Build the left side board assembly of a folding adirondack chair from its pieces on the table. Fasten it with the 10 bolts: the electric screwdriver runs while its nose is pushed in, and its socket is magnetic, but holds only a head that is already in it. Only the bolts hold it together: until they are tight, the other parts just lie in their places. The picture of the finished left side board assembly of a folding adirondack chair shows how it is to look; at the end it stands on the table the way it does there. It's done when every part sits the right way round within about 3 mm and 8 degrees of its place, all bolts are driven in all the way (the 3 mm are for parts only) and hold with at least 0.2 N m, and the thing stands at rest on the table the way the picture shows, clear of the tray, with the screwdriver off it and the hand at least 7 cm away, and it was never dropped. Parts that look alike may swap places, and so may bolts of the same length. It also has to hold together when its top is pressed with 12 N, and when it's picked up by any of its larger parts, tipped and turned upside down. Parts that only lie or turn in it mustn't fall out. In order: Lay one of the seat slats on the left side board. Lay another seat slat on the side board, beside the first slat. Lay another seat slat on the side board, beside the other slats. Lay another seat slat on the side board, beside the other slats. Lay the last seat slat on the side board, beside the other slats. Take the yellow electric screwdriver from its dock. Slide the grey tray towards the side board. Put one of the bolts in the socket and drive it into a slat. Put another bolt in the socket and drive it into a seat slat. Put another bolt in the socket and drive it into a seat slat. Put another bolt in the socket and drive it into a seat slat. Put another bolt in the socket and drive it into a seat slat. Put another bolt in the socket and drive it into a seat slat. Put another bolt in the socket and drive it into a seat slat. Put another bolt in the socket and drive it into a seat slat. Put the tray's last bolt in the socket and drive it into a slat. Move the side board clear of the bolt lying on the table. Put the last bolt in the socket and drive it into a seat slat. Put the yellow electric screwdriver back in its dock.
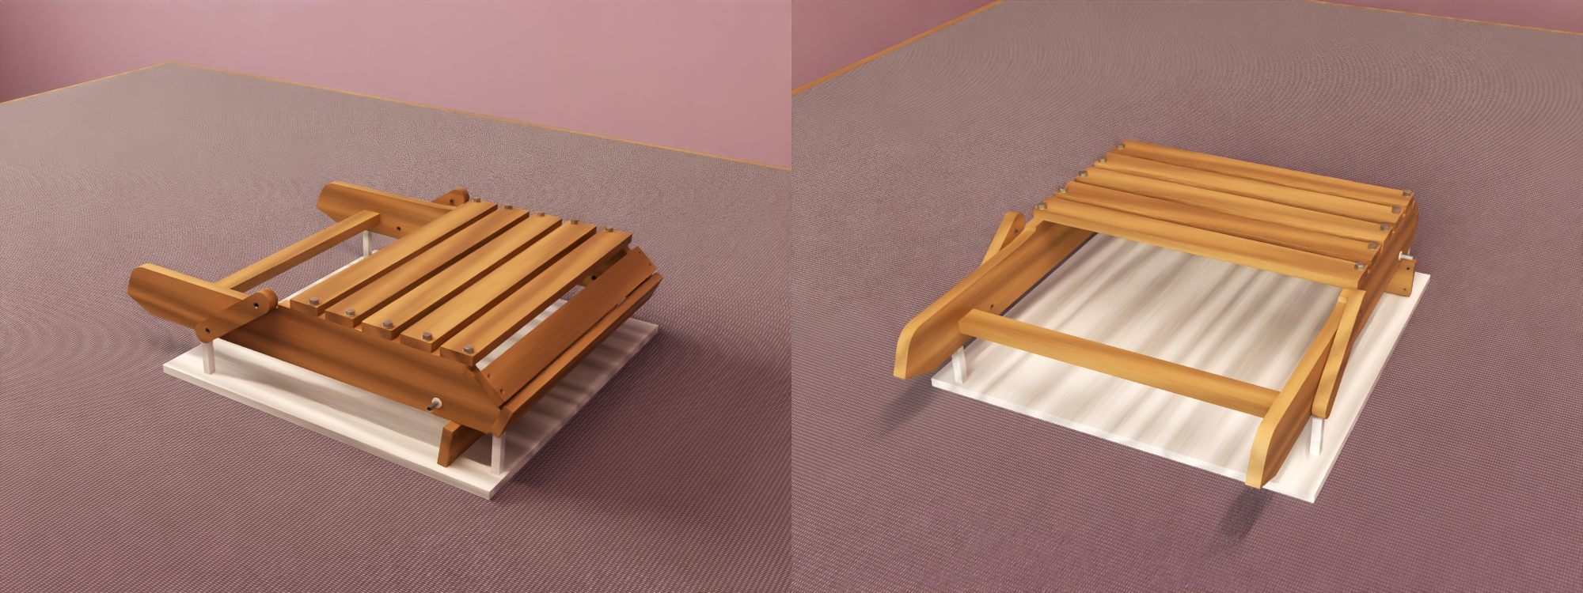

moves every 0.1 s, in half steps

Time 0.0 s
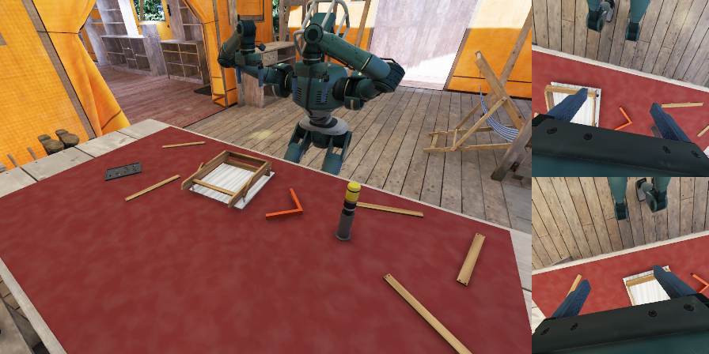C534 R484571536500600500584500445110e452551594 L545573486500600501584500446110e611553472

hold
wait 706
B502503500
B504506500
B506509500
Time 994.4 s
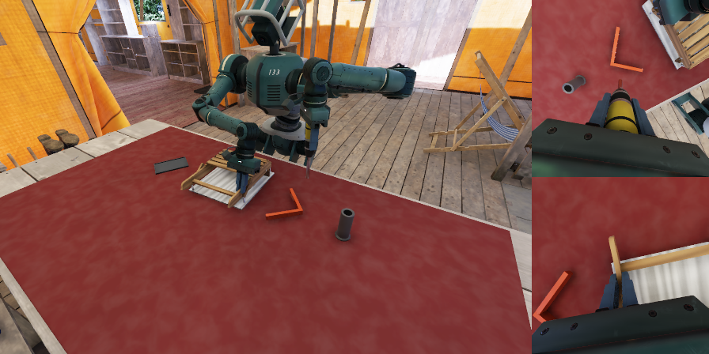C534 R480637421484594470412499547008e439585494 L538589418499600500482500598034e607551444

hold
hold
hold
hold
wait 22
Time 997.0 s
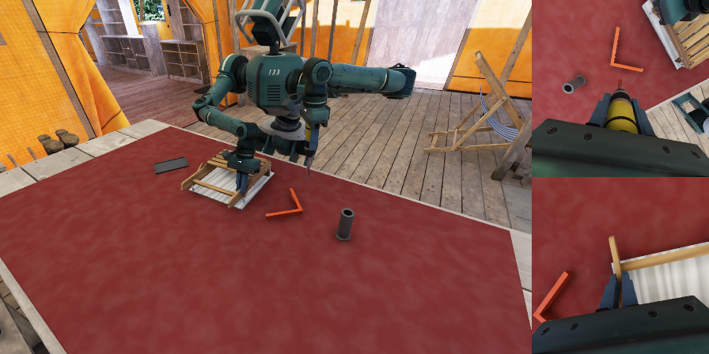C534 R480637421484594470412500547008e439585494 L538589418499600500482500598034e607551444

hold
hold
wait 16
R500496500498500499500
R497492500498500496500
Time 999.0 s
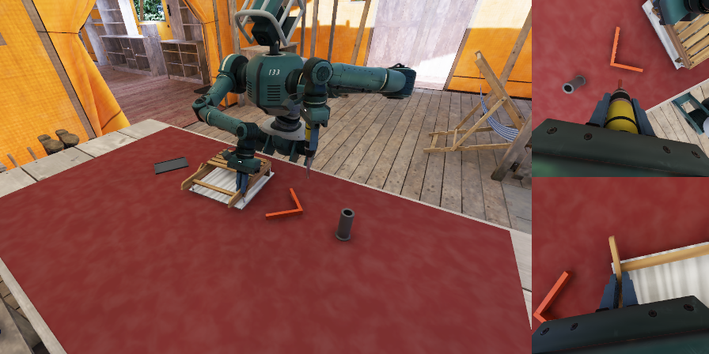C534 R480637421484594470412500547008e439585495 L538589418499600500482500598034e607551444

R494482500495500493500
R490472502492500488500
R490460505490500484500
R485456508490500481500
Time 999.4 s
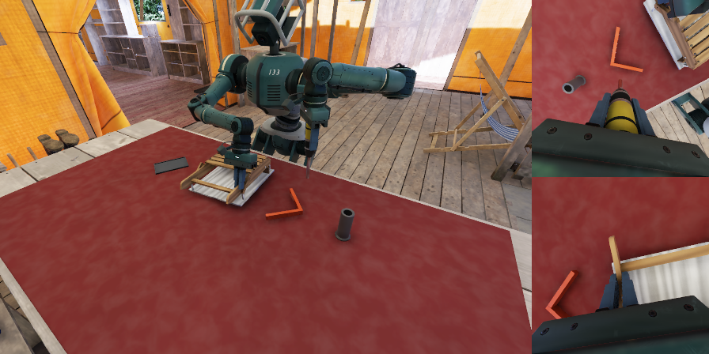C534 R478632421491594466412509547008e433585497 L538589418499600500482500598034e607551444

R487456510490500481500
R487462510491500482500
R488468508493500486500
R489476507495500490500
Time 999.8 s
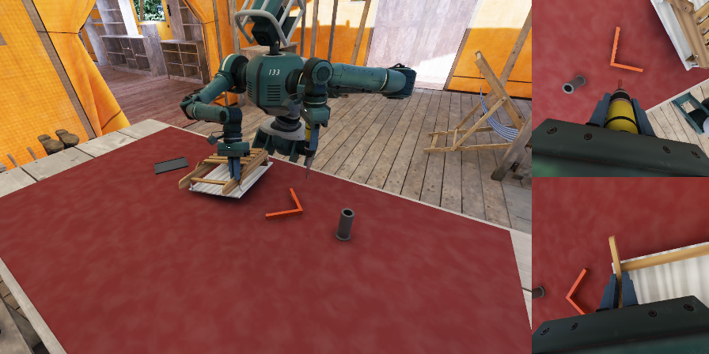C534 R476624423503592460414523546008e424585501 L538589418499600500482500598034e607551444

R493484505497500495500
hold
hold
hold
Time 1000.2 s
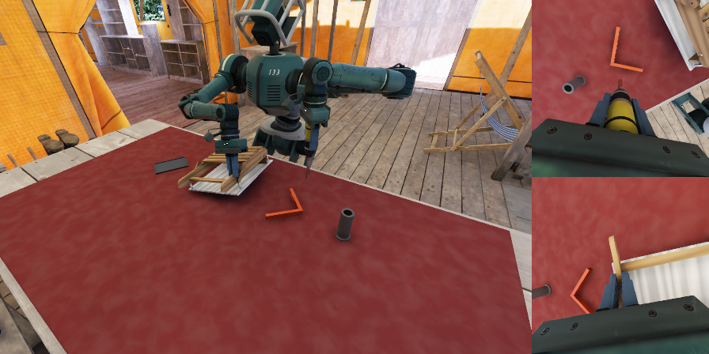C534 R475622423505591458415526546008e423585502 L538589418499600500482500598034e607551444

hold
hold
hold
hold
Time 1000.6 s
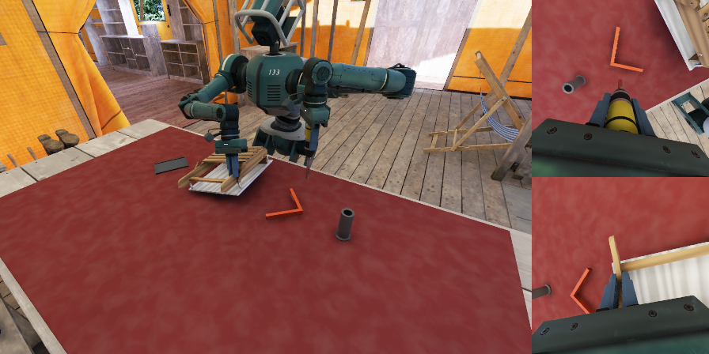C534 R475622423505591458415525546008e423585502 L538589418499600500482500598034e607551444

hold
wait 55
R499496502500500497500
R496492502498500496500
R492488504497500495500
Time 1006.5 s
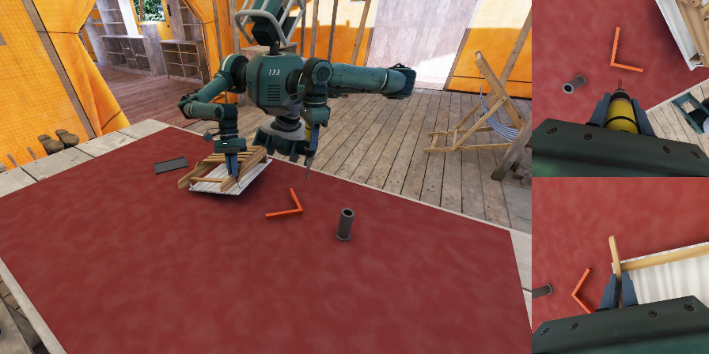C534 R474621424506591458415527546008e422585503 L538589418499600500482500598034e607551444

R489482507495500490500
R487476510493500489500
R482472511493500486500
R480468514492500485500
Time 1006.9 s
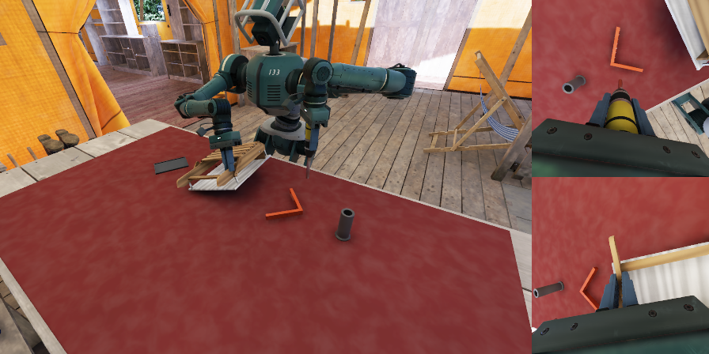C534 R471616425514588454418536544008e417586506 L538589418499600500482500598034e607551444

R477466515491500482500
R474466515491500482500
R471468515490500481500
R470466517490500481500
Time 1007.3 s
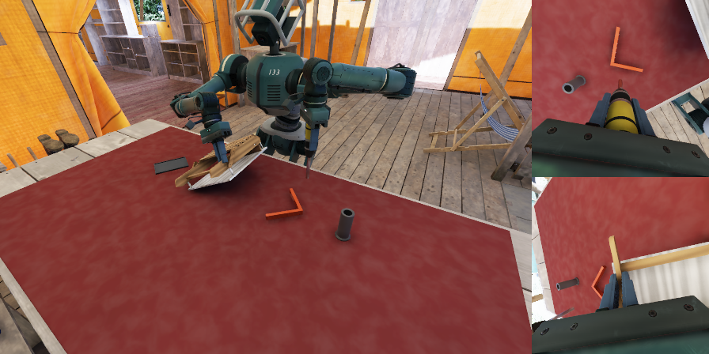C534 R466609428525581448424550541008e410587513 L538589418499600500482500598034e607551444

R470466517490500481500
R469466518490500481500
R470468517490498481500
R471472515491498482500
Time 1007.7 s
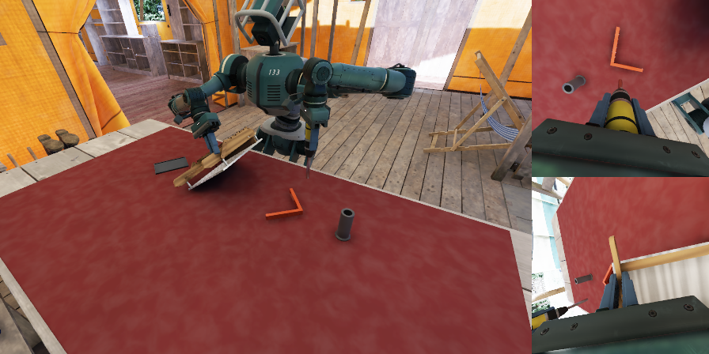C534 R460603431536573442432563537008e403590522 L538589418499600500482500598034e607551444

R473476514490500484500
R474478515492500485500
R476480513493500486500
R480484512493500489500
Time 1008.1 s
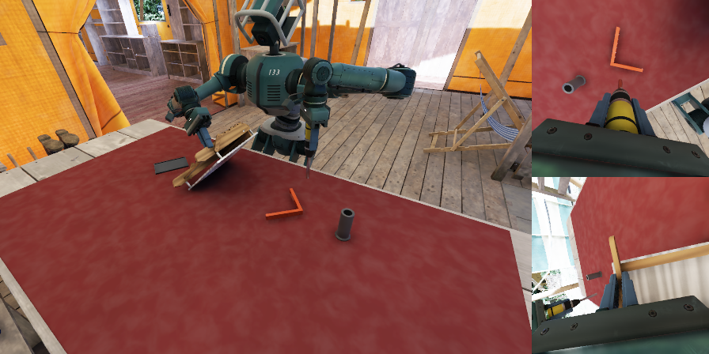C534 R454598434543566438439572533008e400593529 L538589418499600500482500598034e607551444

R485488508495500493500
R490492505497500495500
R495494503
hold
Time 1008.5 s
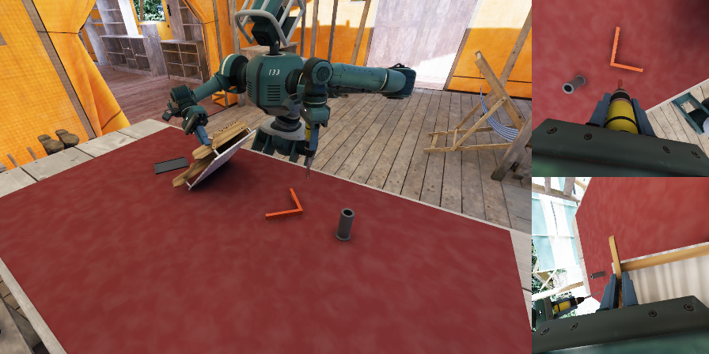C534 R453597435545563437441574532008e398594532 L538589418499600500482500598034e607551444

hold
hold
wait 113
R503500500502500501500
R508502496502500504500
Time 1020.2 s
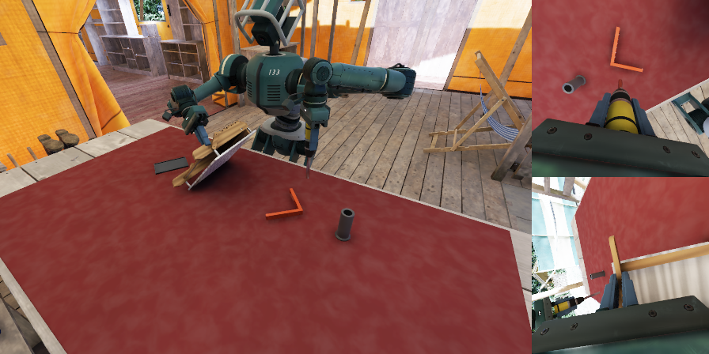C534 R453597435545564437440573532008e399593532 L538589418499600500482500598034e607551444

R512506495502500507500
R518510491505500510500
R522514490505500512500
R527518486507500514500
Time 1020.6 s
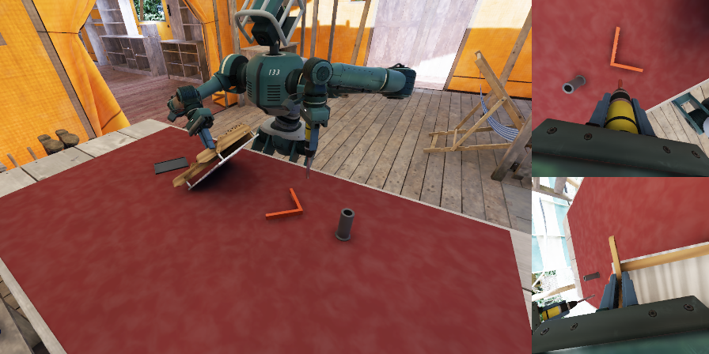C534 R457600433539570440435567535008e400592527 L538589418499600500482500598034e607551444

R529522485507500516500
R531526485509500518500
R534528484510500519500
R534532482510500522500
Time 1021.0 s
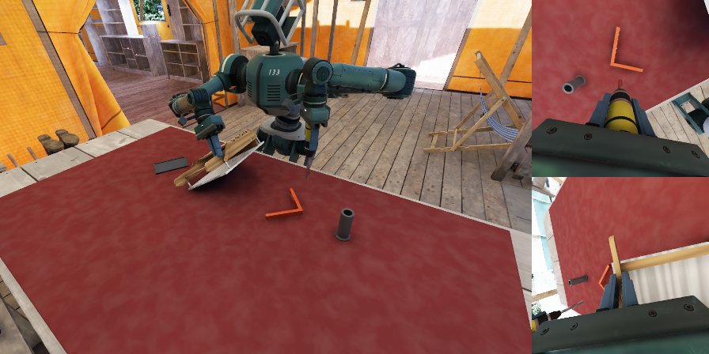C534 R464606429529579446426555540008e406589519 L538589418499600500482500598034e607551444

R534536482510500522500
R534538482512500523500
R531540485512500523500
R529544485510500522500
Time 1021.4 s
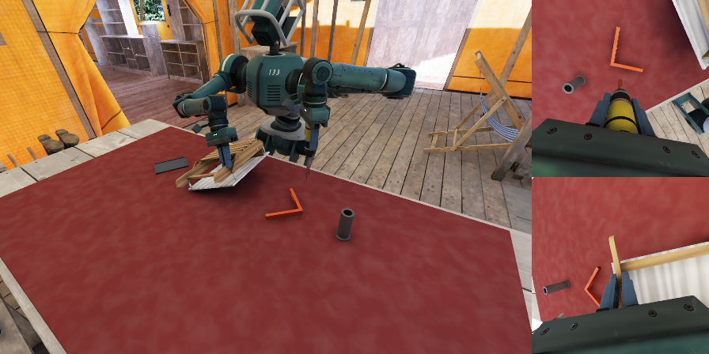C534 R470615425515587453419538544008e414586509 L538589418499600500482500598034e607551444

R526544485510500522500
R523544488510500522500
R523542491509500521500
R519540493509500518500
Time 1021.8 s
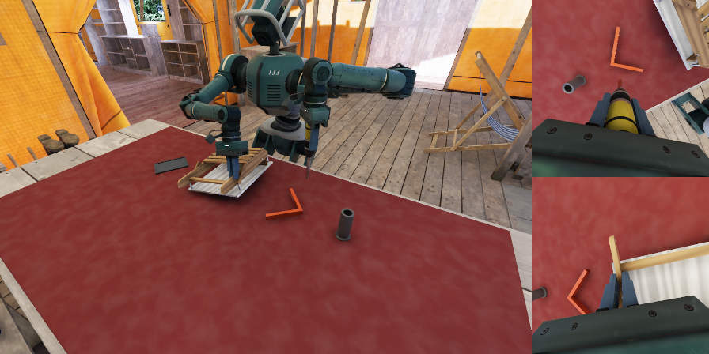C534 R475625423501592460414521547008e424585501 L538589418499600500482500598034e607551444

R516536493510500516500
R512532495508500515500
R511526496507500514500
R510522498505500510500
